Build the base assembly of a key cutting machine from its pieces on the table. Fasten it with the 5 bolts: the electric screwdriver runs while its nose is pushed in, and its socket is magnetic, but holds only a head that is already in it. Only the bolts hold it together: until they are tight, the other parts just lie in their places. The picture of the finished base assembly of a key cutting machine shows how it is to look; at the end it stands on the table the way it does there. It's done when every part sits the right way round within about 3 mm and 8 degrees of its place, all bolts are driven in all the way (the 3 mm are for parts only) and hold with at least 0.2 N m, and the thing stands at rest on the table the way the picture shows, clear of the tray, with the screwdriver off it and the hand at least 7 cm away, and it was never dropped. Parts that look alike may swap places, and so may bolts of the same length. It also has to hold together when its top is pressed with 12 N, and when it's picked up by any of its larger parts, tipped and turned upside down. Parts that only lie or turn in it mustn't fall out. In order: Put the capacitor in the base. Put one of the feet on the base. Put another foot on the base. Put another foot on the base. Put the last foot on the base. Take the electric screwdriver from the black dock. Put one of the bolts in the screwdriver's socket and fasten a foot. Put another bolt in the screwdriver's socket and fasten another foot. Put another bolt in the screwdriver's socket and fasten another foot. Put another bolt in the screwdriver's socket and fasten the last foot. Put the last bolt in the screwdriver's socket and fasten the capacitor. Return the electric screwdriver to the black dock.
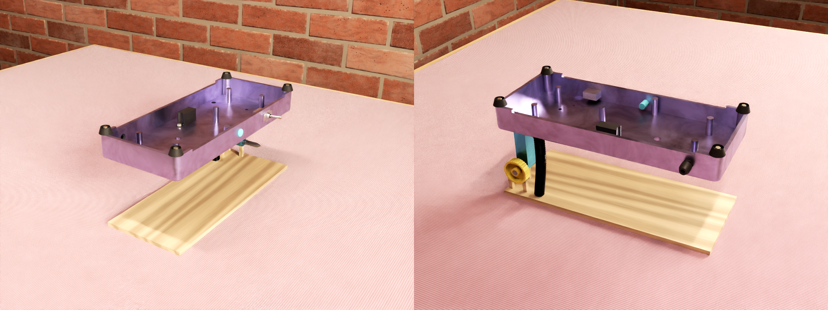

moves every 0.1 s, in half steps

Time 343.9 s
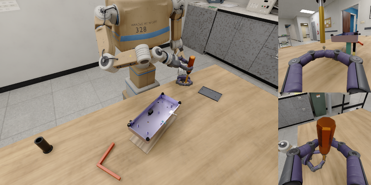C543 R574606425589540521517514403022t500481645i500519646e459595417 L576647430479481404402504521000t500506630i500495631e578625544

L503490503497500501500
L501488503
L499490502
L497490501
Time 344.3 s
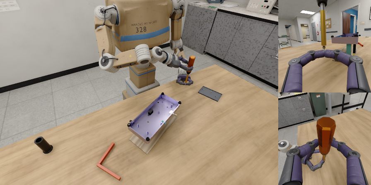C543 R574606425589540521517514403022t500481645i500519646e459595417 L576645430479480404402504521000t500506630i500495631e578625544

L499490502
L499490502
L499490502
L497490501
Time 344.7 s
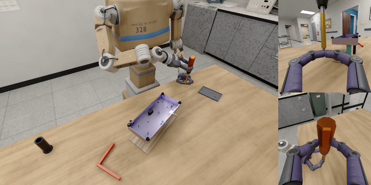C543 R574605425589540521517514403022t500481645i500519646e459595417 L576644430479480404402504521000t500506630i500495631e578625545

L497492503503500499500
L499492504507500498500
L499492502509500499500
L499494502511500499500
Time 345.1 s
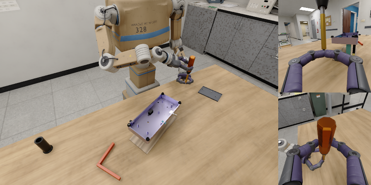C543 R574605425589540521517514403022t500481645i500519646e459595417 L576643430479485403402504521000t500506630i500495631e578625547

L497496501511500497500t500497498
hold
L500496500504500499500
hold
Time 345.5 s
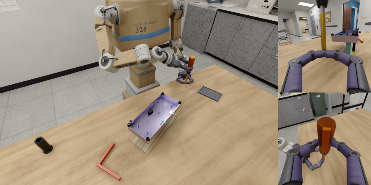C543 R574605425589540521517514403022t500481645i500519646e459595417 L576643430479490403402504521000t500506630i500495631e577625549

hold
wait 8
R497496501500498500500 L497498501500502500500
R498496499501494498500 L499498502500506500500
R498496499499488497500 L499496502502512501500
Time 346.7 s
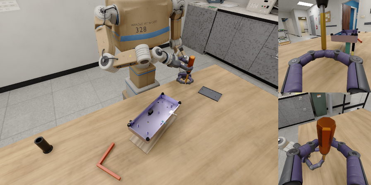C543 R574605425589540523519515403022t500481645i500519646e459595416 L576643430477490403403503523000t500506630i500495631e578625548

R500496500499482497500 L502496501501518503500
R500496500499480497500 L500496500501522504500
R501496498499478496500 L500496500501522504500
R498498499497476495500 L499498502503524503500
